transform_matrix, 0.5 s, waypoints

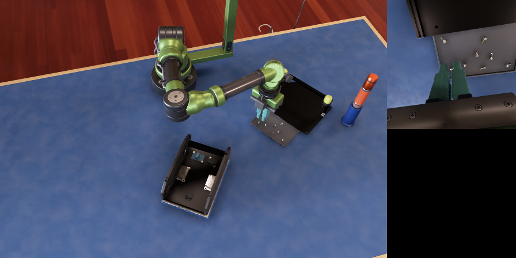R 262 256 39, 0 0 -100, 82 57 0, 9. Camera 962 -178 1086, -55 15 -82, 26 97 0
matrix: -0.569 0.822 0.004 0.262 0.822 0.569 0.001 0.256 -0.001 0.004 -1.000 0.039; gripper: 0.009

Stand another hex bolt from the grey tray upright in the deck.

matrix: -0.576 0.817 0.004 0.260 0.817 0.576 0.001 0.255 -0.001 0.004 -1.000 0.019; gripper: 0.010
